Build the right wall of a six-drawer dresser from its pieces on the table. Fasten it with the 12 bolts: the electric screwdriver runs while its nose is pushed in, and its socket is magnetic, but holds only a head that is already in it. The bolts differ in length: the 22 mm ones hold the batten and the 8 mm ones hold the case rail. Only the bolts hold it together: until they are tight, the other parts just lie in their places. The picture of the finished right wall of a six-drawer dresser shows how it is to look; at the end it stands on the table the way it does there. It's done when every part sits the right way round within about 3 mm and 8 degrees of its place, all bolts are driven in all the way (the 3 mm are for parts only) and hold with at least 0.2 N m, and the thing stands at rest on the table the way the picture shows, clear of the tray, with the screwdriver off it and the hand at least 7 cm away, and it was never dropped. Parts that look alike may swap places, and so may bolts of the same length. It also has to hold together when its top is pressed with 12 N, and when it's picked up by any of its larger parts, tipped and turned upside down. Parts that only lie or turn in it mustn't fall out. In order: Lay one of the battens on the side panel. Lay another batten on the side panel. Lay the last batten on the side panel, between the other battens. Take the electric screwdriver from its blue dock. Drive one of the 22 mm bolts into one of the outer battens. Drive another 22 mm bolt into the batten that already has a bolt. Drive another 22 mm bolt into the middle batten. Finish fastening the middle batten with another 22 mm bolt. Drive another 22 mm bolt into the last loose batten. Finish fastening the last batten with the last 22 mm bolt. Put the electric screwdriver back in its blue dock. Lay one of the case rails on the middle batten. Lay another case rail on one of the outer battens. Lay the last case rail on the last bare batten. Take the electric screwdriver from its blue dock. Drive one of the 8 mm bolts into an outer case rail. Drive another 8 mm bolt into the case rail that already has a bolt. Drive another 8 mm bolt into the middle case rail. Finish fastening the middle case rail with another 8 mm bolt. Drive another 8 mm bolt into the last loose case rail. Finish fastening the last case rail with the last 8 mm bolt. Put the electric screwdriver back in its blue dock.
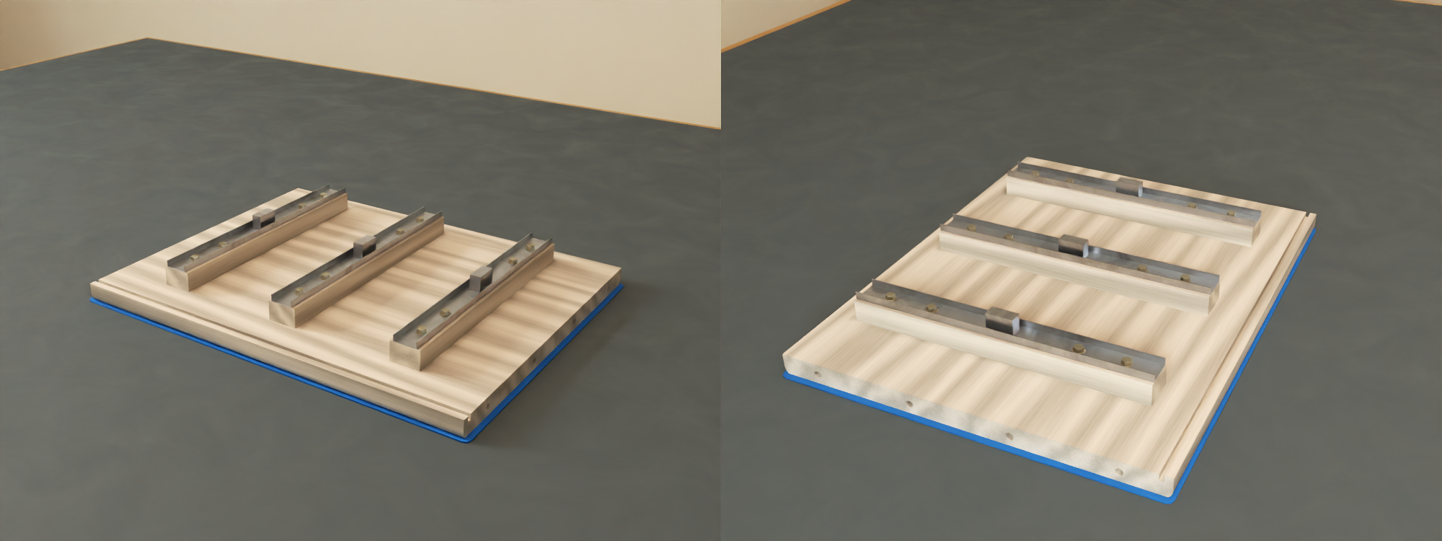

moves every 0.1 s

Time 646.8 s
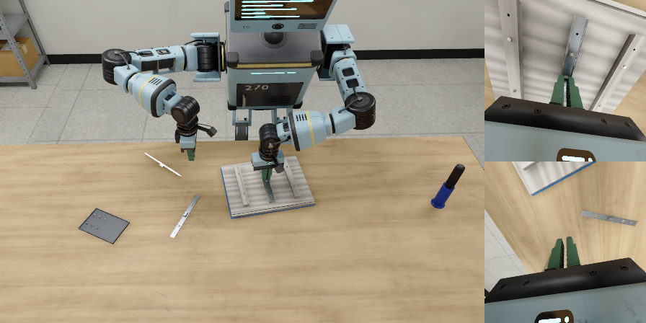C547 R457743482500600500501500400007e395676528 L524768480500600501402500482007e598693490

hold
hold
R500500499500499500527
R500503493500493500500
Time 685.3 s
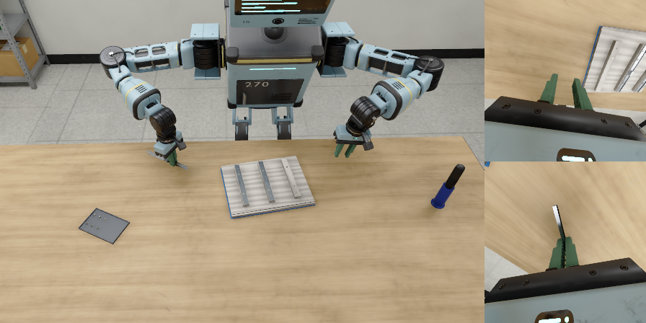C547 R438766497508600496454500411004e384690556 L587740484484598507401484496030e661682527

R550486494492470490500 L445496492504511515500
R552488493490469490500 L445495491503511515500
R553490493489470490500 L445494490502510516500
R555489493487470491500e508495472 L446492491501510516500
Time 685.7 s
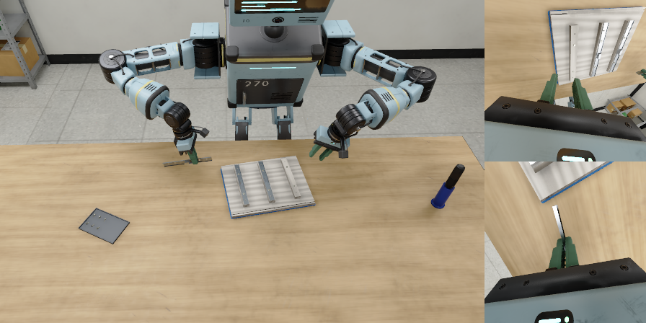C547 R461761494525596488497489401004e386688547 L564738480464592516408462510030e650685515

R556488493486470492500 L449492493501510516500
R556487490485471492500 L449493492501510517500e475512479
R555488489484472492500e516495465 L449494490500509517500
R554489490482472493500 L449494489500509516500
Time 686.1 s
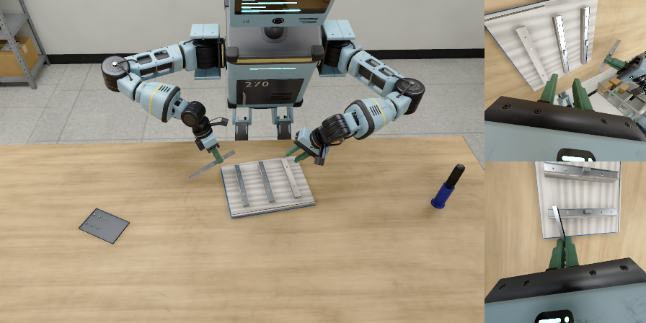C547 R485756490542589481536465414004e391686532 L542734477446581524422441522030e639690505

R554488492480473494500 L451495490499508515500
R554488492479474494500 L457504496499506512500
R553488491479475495500e525500466 L466511502499504509500
R548490492480478496500 L476514505
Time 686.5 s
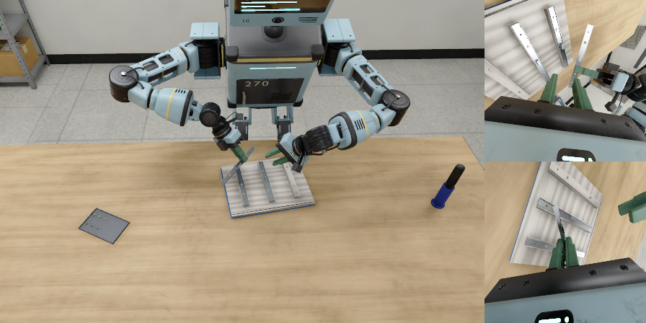C547 R508751487557579475560440448004e401686517 L525737476436571528435430529030e628698499

R543492494482481496500 L485513505
R532494495487486497500 L493508503500500500500
R522495495491491498500
R511497496495496499500e507499493
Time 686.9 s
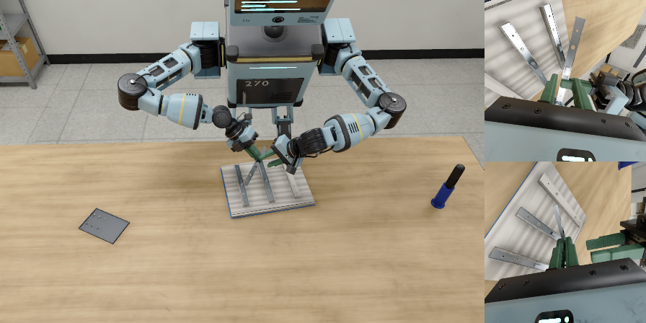C547 R521748485564572473566430471004e410688508 L522739477436571528435430529030e625700498

R503499499498499499500
hold
hold
hold
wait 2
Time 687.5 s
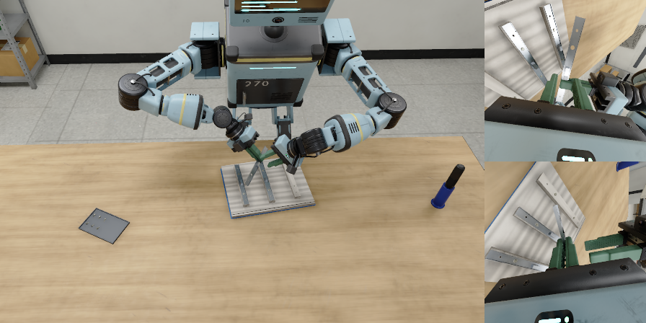C547 R521748485565571473565430472004e410688507 L522739477436571528435430529030e625700498

hold
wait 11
L498501500500500500484
L492505501
L488510502
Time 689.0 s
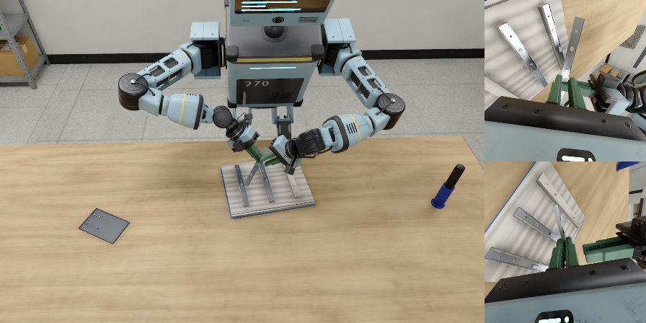C547 R521748485565571473565430472004e410688507 L520741477436571528435430529014e624701498

L488511502
L490509502
L492507502
L494506502
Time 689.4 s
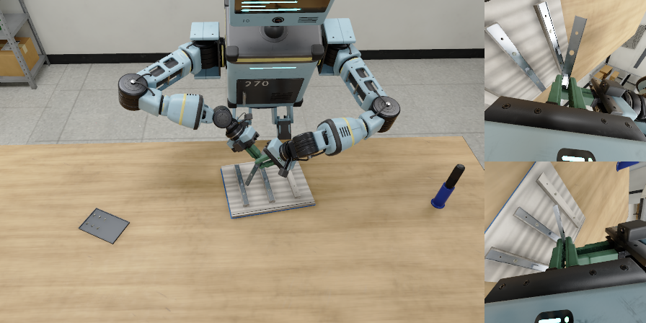C547 R521748485565571473565430472004e410688507 L516745478436571528435430529014e620703497

L497504501
L499501500500500501500
L500500500500500501487e501497499
hold
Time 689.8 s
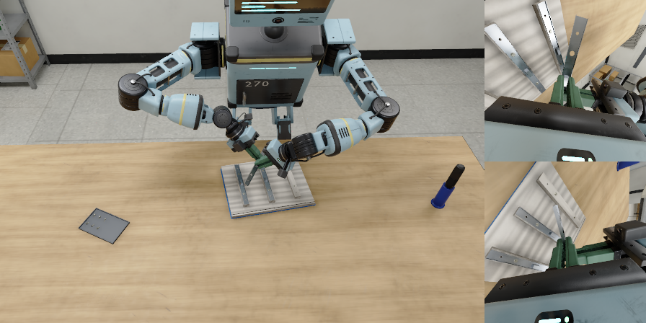C547 R521748485565571472565430471004e410688507 L515745478435571528435429529007e620703497

hold
hold
hold
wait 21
R501500500500500500518
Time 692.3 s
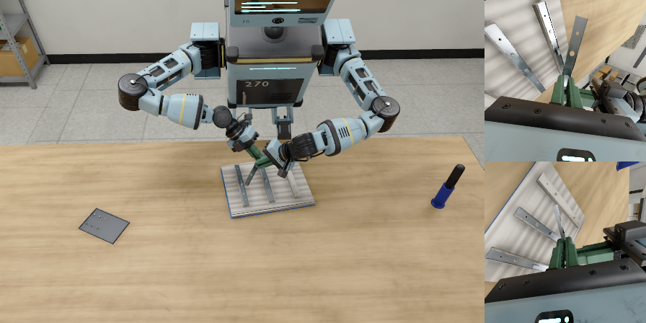C547 R521748485565571472565430471004e410688507 L515745478435571528435429529007e620703497

hold
hold
hold
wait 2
R498499501
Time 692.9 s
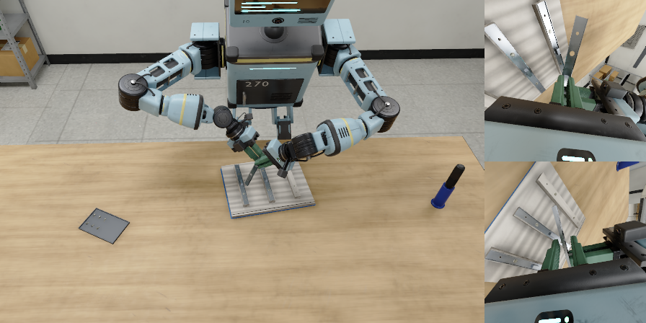C547 R521748485565571472565430471022e410688507 L515745478435571528435429529007e620703497

R491491504
R483483507
R472481506501500504500
R462484503504500508500e479470527 L501499500
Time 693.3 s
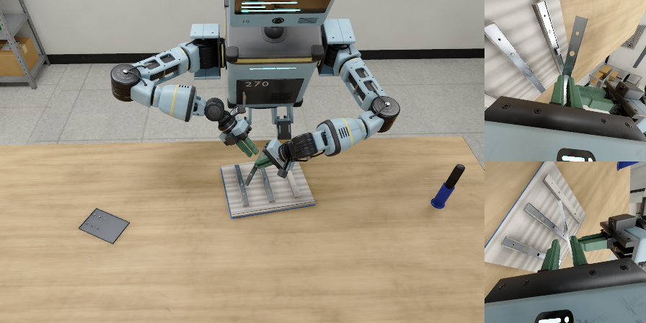C547 R512742488562574473568433470022e404683514 L515745478435571528435429529007e620703497

R453492498506500514500 L510492497500499498500e507494502
R446500494508500519500e487478522 L520488495500497495500
R444506494510500522500 L529503502501491483500e514478500
R444501491510500522500e495486512 L533512507500484472500
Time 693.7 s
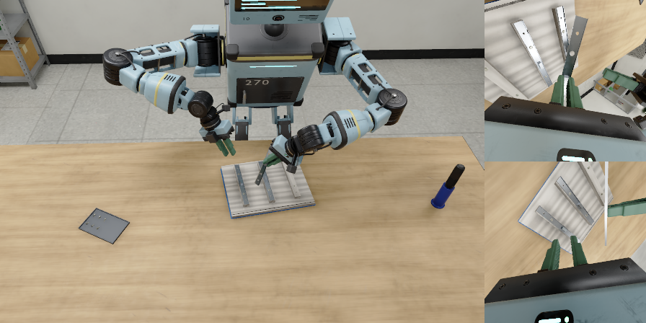C547 R489742485540590483583457464022e397674524 L525745478446581523422442522007e624695498

R443506494511500522500 L534529513500479466500
R445499493509500522500 L532521509496477467500
R450502496509500520500e499500501 L532524511495477468500
R458502497508501517500 L530522510494478471500
